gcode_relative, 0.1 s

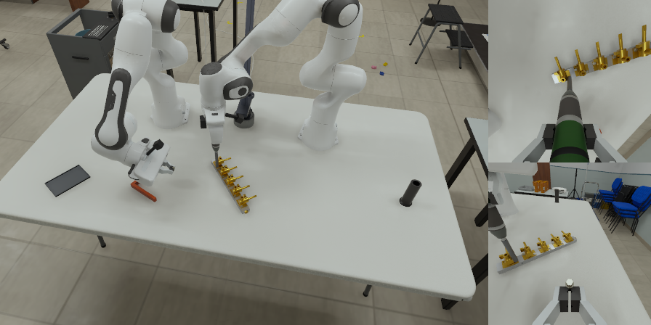R 501 -179 149, 0 94 -33, 100 3 9, 3. L 338 -51 204, 0 0 -100, 95 32 0, 31. Camera 1295 226 1075, -69 -12 -72, -19 98 2

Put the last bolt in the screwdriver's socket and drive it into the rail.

T1 G91 G1 X-0.5 Y5.9 Z1.6 A1.0 B1.1 C-0.6 S0.0
T2 G91 G1 X0.0 Y0.0 Z0.0 A0.0 B0.0 C0.0 S0.3
